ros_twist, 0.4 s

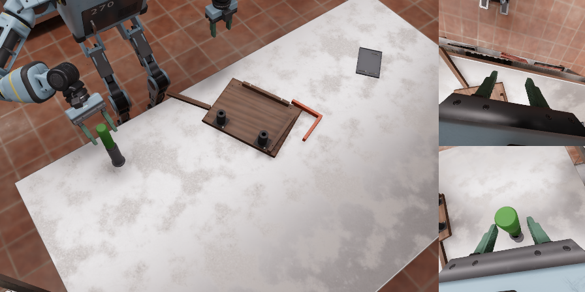R 573 -294 951, 70 7 -71, 10 -100 0, 62. L 397 284 931, 0 0 -100, 0 100 0, 60. Base. Camera 1263 -353 1961, -39 29 -88, 58 81 1

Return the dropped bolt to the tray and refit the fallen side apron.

right_twist: {linear: {x: -0.060, y: -0.006, z: 0.063}, angular: {x: 0.00, y: 0.00, z: 0.00}}
right_gripper: {position: 0.062}
left_twist: {linear: {x: 0.000, y: 0.000, z: 0.000}, angular: {x: 0.00, y: 0.00, z: 0.00}}
left_gripper: {position: 0.060}
cmd_vel: {linear: {x: 0.000, y: 0.000}, angular: {z: 0.000}}
